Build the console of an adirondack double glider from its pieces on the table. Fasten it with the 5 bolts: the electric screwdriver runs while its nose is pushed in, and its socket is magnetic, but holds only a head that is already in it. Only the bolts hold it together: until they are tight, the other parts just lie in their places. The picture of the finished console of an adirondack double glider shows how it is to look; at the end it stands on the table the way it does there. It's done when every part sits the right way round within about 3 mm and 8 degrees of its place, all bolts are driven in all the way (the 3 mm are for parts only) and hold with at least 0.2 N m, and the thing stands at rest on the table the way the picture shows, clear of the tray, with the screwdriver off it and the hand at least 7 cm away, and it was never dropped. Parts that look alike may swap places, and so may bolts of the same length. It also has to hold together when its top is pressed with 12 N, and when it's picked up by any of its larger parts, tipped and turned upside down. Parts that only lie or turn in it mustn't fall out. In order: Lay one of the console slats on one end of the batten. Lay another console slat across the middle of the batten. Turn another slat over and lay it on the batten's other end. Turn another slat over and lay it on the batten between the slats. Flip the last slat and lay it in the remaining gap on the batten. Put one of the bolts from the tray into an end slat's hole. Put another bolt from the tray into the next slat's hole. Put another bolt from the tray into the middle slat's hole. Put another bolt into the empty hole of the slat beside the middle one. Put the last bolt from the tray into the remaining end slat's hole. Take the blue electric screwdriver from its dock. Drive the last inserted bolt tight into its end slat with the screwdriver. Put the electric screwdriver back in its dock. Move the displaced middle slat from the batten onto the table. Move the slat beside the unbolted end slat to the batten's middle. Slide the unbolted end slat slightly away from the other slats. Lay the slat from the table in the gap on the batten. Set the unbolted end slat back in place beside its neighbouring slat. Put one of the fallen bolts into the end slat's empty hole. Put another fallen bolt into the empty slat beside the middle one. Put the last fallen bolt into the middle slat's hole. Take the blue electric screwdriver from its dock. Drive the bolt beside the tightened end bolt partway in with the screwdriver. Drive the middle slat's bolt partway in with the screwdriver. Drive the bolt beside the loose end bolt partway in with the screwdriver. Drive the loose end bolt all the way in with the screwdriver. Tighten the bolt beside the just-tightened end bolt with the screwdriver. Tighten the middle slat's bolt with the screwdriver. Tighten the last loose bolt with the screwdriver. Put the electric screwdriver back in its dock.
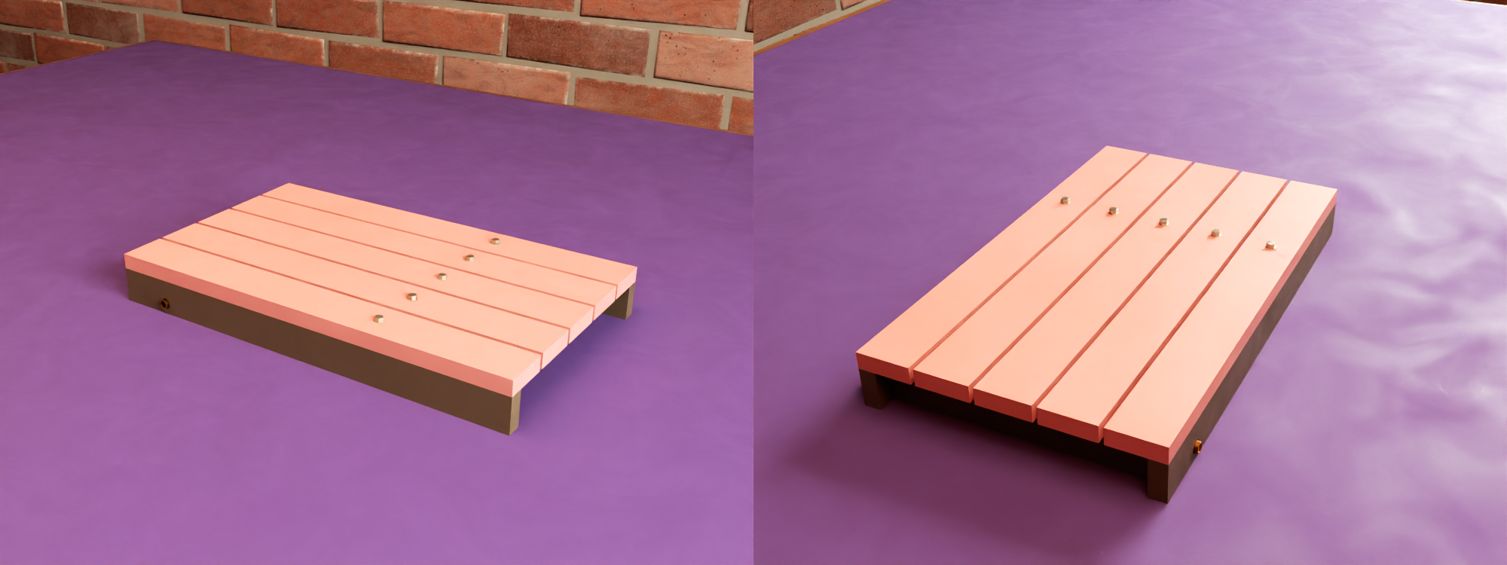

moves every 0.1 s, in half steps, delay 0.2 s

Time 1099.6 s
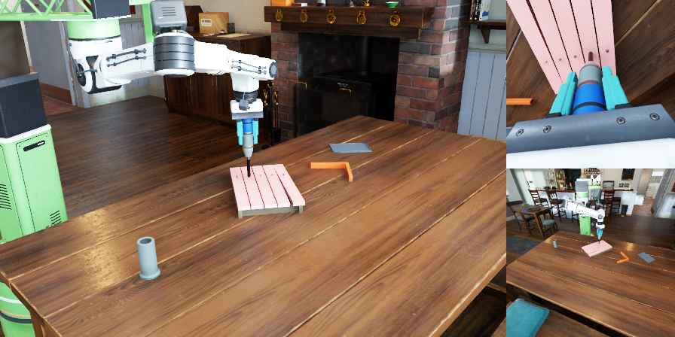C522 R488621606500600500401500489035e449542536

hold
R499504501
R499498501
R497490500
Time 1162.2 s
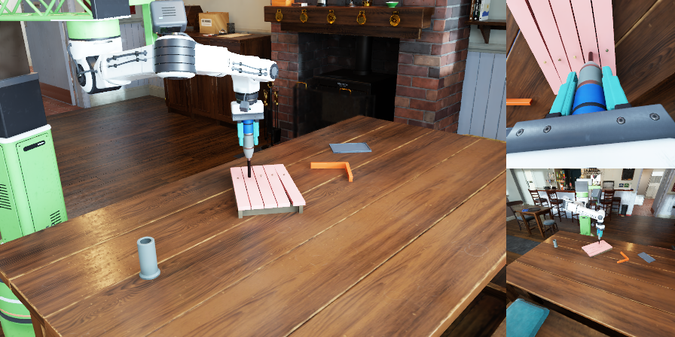C522 R489622606500600500401500489035e449544536

hold
hold
hold
hold
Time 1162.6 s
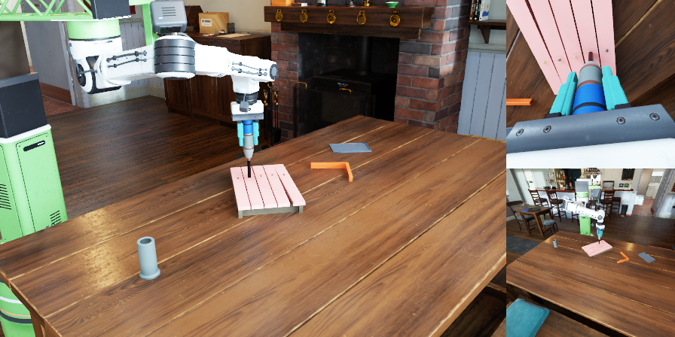C522 R489622606500600500401500489035e449544536

hold
hold
hold
hold
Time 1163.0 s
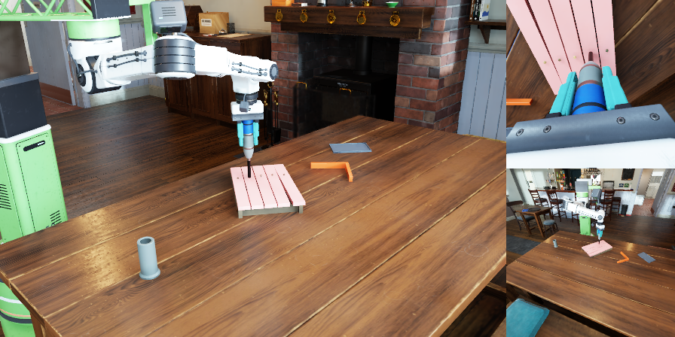C522 R489622606500600500401500489035e449544536

R499506499
R499506499
hold
R500506500
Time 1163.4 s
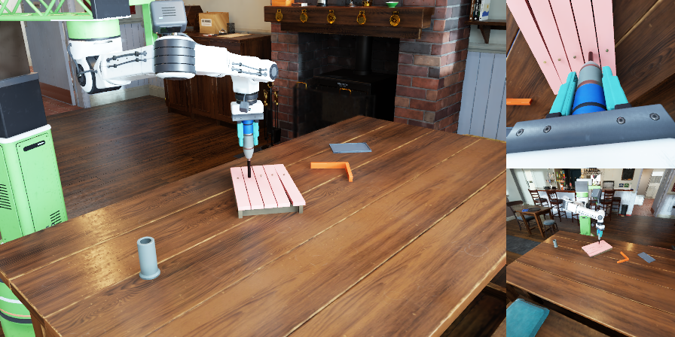C522 R489622606500600500401500488035e449544536

hold
hold
R499506499
hold
